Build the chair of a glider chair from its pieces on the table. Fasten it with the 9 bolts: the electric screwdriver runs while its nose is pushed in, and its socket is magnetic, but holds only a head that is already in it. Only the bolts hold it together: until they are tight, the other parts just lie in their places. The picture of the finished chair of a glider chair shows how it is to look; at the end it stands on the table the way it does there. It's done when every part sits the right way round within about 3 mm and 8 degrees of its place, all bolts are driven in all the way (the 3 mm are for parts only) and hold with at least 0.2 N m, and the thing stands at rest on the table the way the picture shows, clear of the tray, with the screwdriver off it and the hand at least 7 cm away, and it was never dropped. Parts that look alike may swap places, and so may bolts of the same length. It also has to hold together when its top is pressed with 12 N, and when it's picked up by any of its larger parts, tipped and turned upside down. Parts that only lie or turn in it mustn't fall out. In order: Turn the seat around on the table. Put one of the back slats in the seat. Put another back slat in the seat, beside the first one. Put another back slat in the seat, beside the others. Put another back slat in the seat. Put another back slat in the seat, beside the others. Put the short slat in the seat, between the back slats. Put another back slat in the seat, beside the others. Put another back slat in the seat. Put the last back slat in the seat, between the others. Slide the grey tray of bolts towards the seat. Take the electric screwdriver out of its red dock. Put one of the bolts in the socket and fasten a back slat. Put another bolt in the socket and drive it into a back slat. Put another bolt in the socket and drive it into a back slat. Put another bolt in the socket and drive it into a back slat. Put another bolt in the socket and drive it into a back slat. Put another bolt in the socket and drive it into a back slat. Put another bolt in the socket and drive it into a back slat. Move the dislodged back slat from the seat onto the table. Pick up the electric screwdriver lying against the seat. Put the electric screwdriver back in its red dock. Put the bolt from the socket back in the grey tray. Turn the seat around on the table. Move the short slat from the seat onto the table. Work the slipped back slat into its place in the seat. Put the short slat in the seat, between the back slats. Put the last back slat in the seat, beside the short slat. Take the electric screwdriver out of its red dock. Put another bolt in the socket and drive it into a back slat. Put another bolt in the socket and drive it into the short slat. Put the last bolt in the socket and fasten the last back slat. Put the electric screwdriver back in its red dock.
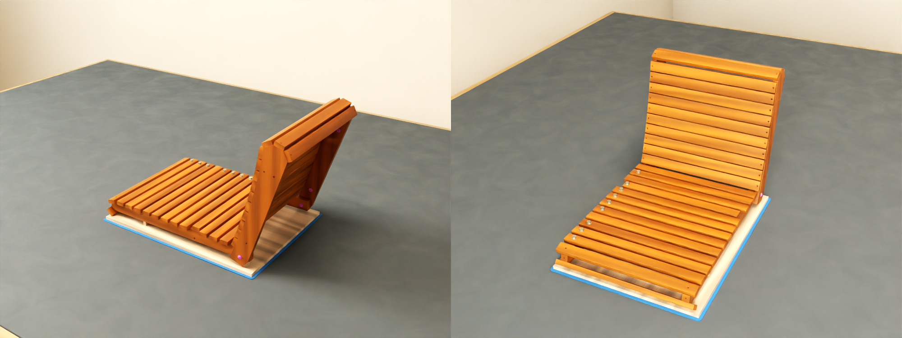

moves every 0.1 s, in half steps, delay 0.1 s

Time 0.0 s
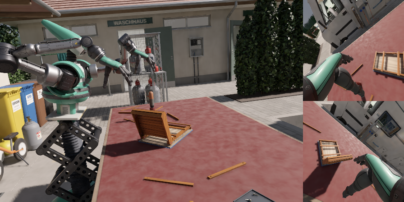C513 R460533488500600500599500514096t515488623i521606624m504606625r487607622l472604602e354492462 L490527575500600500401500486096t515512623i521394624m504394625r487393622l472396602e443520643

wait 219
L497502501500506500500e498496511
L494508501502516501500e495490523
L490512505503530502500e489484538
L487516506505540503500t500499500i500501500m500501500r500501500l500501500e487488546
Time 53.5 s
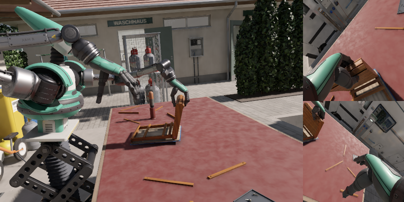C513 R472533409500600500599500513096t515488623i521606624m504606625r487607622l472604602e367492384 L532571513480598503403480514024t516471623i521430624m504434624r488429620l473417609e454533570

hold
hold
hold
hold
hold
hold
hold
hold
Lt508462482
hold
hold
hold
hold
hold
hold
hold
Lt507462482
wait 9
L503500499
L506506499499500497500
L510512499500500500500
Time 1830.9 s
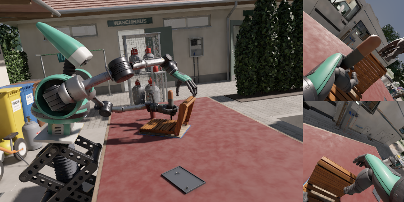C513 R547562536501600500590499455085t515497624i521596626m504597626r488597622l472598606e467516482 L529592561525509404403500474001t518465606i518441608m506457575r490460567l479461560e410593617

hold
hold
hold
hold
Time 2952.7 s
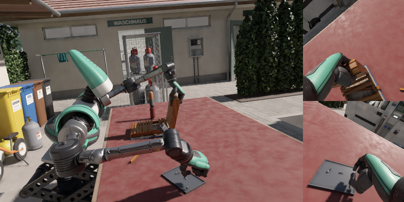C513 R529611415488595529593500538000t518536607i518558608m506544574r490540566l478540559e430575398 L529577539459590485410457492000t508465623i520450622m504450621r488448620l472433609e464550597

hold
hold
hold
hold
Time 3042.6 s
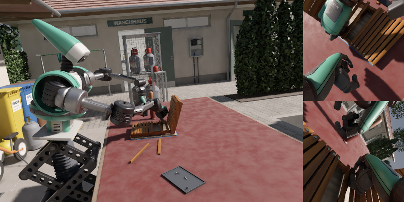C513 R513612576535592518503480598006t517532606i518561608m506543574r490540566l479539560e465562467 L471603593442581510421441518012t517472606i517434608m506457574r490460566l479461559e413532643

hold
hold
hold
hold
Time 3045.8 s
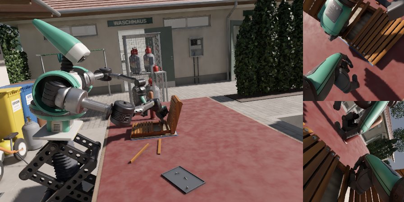C513 R513612577535592518503480598006t518532606i518561608m506543574r490540566l479539560e465562467 L471603593442581510421441518012t517472606i517434608m506457574r490460566l479461559e413532643

hold
Rt501500500
Rt500501500
hold
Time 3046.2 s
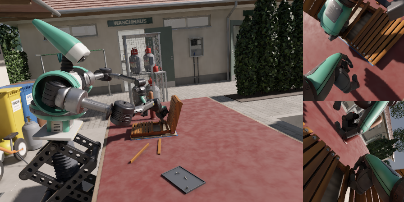C513 R513612577535592518503480598006t518532606i518561608m506543574r490540566l479539560e465562467 L471603593442581510421441518012t517472606i517434608m506457574r490460566l479461559e413532643

hold
hold
hold
hold
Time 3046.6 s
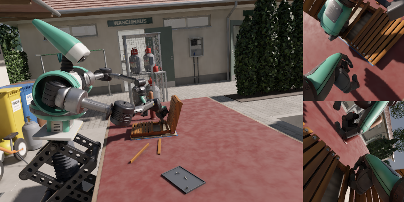C513 R513612577535592518503480598005t518532606i518561608m506543574r490540566l479539560e465562467 L471603593442581510421441518012t517472606i517434608m506457574r490460566l479461559e413532643

hold
hold
hold
hold
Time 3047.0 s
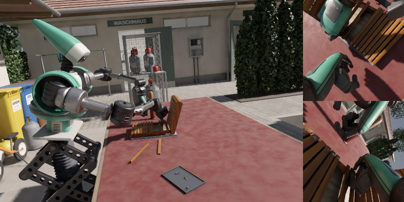C513 R513612577535592518503479598005t518532606i518561608m506543574r490540566l479539560e465562467 L471603593442581510421441518012t517472606i517434608m506457574r490460566l479461559e413532643

hold
Ri500501501
hold
hold
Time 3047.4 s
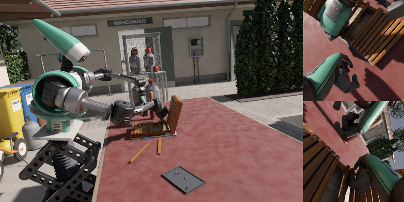C513 R513612577535592518503479598005t518533606i518561608m506543574r490540566l479539560e465562467 L471603593442581510421441518012t517472606i517434608m506457574r490460566l479461559e413532643

Ri499501501
hold
hold
Rt499499500
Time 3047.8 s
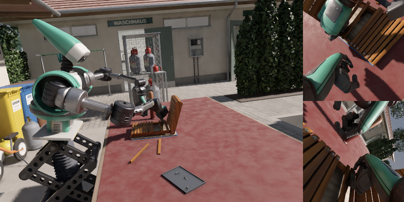C513 R513612577535592518503479598005t518533606i518562608m506543574r490540566l479539560e465562467 L471603593442581510421441518012t517472606i517434608m506457574r490460566l479461559e413532643

hold
hold
hold
Rt500500501
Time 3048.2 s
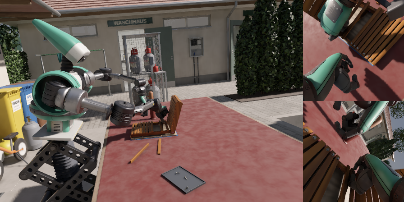C513 R513612577535592518503479598005t517532606i518562608m506543574r490540566l479539560e465562467 L471603593442581510421441518012t517472606i517434608m506457574r490460566l479461559e413532643

Rt501500501
hold
hold
hold
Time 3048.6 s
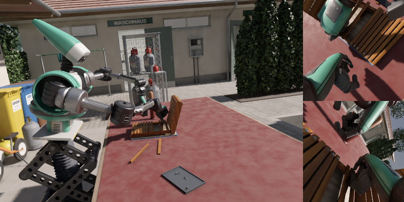C513 R513612576535592518503479598005t517532606i518562608m506543574r490540566l479539560e465562467 L471603593442581510421441518012t517472606i517434608m506457574r490460566l479461559e413532643

hold
hold
hold
hold
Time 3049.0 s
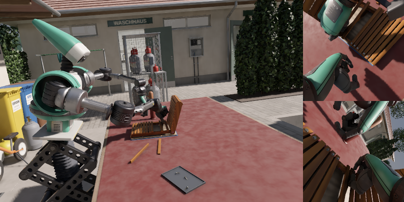C513 R513612576535592518503480598005t517532606i518562608m506543574r490540566l479539560e465562467 L471603593442581510421441518012t517472606i517434608m506457574r490460566l479461559e413532643

hold
Rt502499502
R499502502
R497494501
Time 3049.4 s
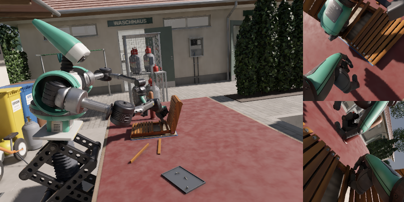C513 R513612576535592518503480598005t517532606i518562608m506543574r490540566l479539560e465562467 L471603593442581510421441518012t517472606i517434608m506457574r490460566l479461559e413532643

R496484495503498499500
R493468486511494502500i500500499
R488460478517492504500t499500499i500499499
R481462474516492505500
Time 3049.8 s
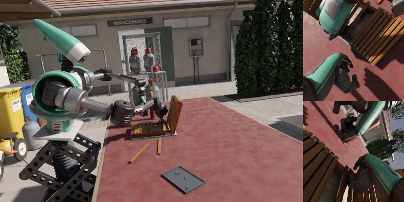C513 R513609576534591521501477597006t519531608i518562609m506543574r490540566l479539560e465562465 L471603593442581510421441519012t517472606i517434608m506457574r490460566l479461559e413532643

R477468473512494503500t499501499
R477472473511494502500
R483478479508496503500
R490488489505498503500
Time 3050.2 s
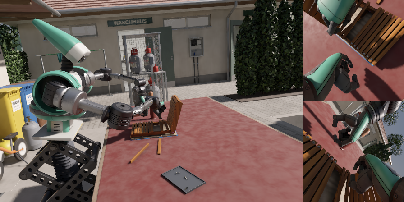C513 R508602571532590531497468595006t518532607i518562608m506543574r490540566l479539560e464562455 L471603593442581510421441518012t517472606i517434608m506457574r490460566l479461559e413532643

hold
hold
hold
hold
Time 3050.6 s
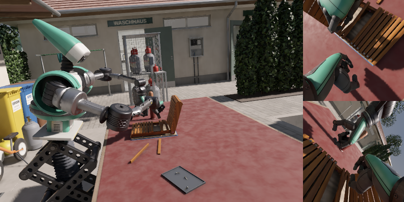C513 R507601569530589533497466594005t518532607i518562608m506543574r490540566l479539560e464562453 L471603593442581510421441518012t517472606i517434608m506457574r490460566l479461559e413532643

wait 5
Rt500500499i500499501
Rt500503496i499498507
Rt501508489i499494514
Rt502511480i499489515
Rt503509480i500488509l499499500
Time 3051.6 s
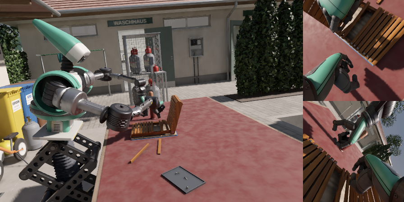C513 R507601569530589533497466594000t518538600i517560620m506543574r490540566l479539560e464562453 L471603593442581510421441518012t517472606i517434608m506457574r490460566l479461559e413532643

Rt502504488
Rt501501493
Rt500500496i500498499
Rt500501497
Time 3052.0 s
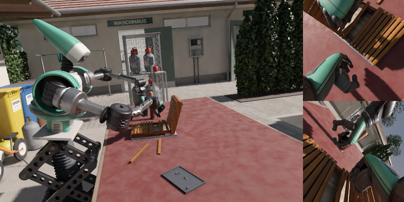C513 R507601569530589533497466594000t521544583i517547624m506543574r490540566l478538560e464562453 L471603593442581510421441518012t517472606i517434608m506457574r490460566l479461559e413532643

Rt500501498
Ri500502501
Ri500502501
Rt501501499
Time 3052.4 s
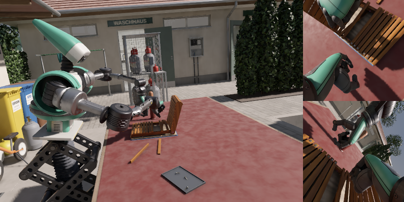C513 R507601569530589533497466594000t520544581i518546624m506543574r490540566l478538560e464562453 L471603593442581510421441518012t517472606i517434608m506457574r490460566l479461559e413532643

hold
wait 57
R501502498
R502506497
R505508496
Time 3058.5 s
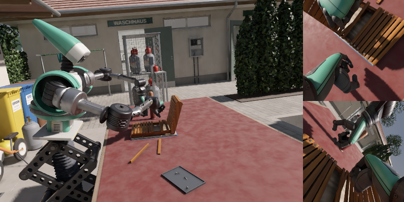C513 R507601569530589533497466594000t521544581i518548624m506543574r490540566l478538560e464562453 L471603593442581510421441518012t517472606i517434608m506457574r490460566l479461559e413532643

R506508494
R507508497
R507510497
R505510496
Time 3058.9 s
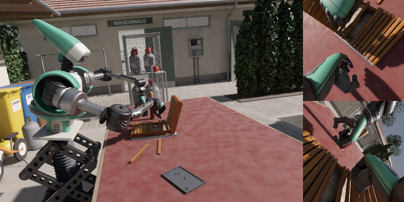C513 R509603569530589533497466594000t521544581i518548624m506543574r490540566l478538560e463563453 L471603593442581510421441518012t517472606i517434608m506457574r490460566l479461559e413532643

R506510494
R505510496
R506510499
R504510501
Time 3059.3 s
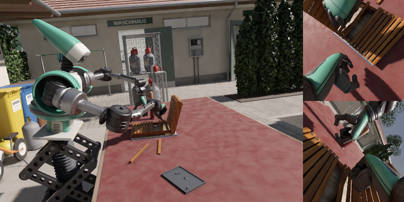C513 R510605568530589533497466594000t521544581i518548624m506543574r490540566l478538560e463564453 L471603593442581510421441518012t517472606i517434608m506457574r490460566l479461559e413532643

R504512501
R502512501
R500512500
R500510500
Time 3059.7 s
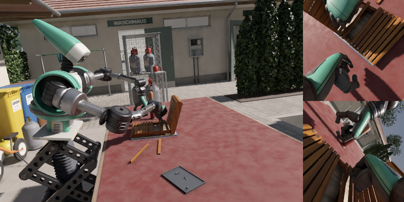C513 R510608568530589533497466594000t521544581i518548624m506543574r490540566l478538560e463565454 L471603593442581510421441518012t517472606i517434608m506457574r490460566l479461559e413532643

hold
R500504500
hold
R500504500
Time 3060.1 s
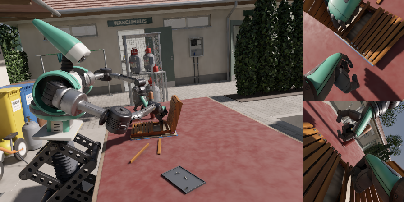C513 R511609568530589533497466594000t521544581i518548624m506543574r490540566l478538560e462565454 L471603593442581510421441518012t517472606i517434608m506457574r490460566l479461559e413532643

hold
R500504500
hold
R500500500
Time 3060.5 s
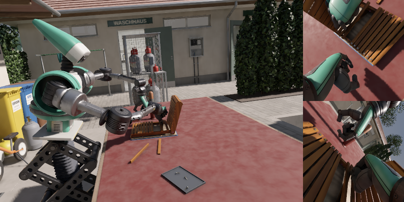C513 R511610568530589534497466594000t521544581i518547624m506543574r490540566l478538560e462566454 L471603593442581510421441518012t517472606i517434608m506457574r490460566l479461559e413532643

Ri499501500
hold
hold
hold
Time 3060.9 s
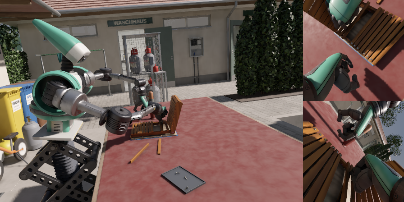C513 R511610568530589533497466594000t521544580i517547624m506543574r490540566l478538560e462566454 L471603593442581510421441518012t517472606i517434608m506457574r490460566l479461559e413532643

hold
hold
Ri500502501
R498502499
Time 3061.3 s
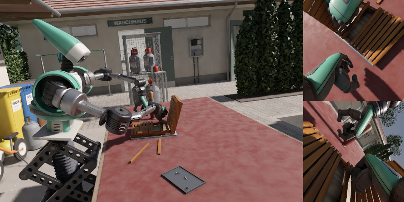C513 R511610568530589533497466594000t521544580i517546624m506543574r490540566l478538560e462566454 L471603593442581510421441518012t517472606i517434608m506457574r490460566l479461559e413532643

hold
hold
R500504500
hold
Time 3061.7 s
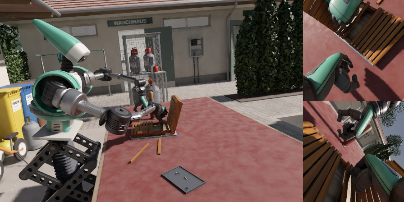C513 R511610568530589534497466594000t521544580i517548625m506543574r490540566l478538560e462566454 L471603593442581510421441518012t517472606i517434608m506457574r490460566l479461559e413532643

Ri499501500
hold
hold
Ri499502501
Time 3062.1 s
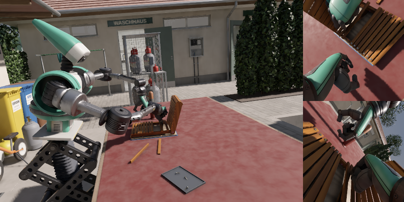C513 R511610568530589534497466594000t521544580i517548624m506543574r490540566l478538560e462566454 L471603593442581510421441518012t517472606i517434608m506457574r490460566l479461559e413532643

Ri499503501
Ri499502501
Ri500501500
Ri500499500
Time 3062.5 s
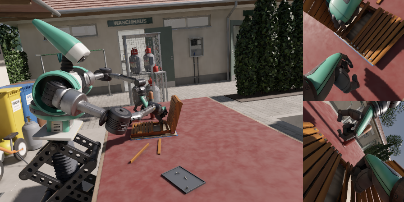C513 R511610568530589534497466594000t521544580i517549625m506543574r490540566l478538560e462566454 L471603593442581510421441518012t517472606i517434608m506457574r490460566l479461559e413532643

hold
Ri500501500
R500504500
R501504503i500499500
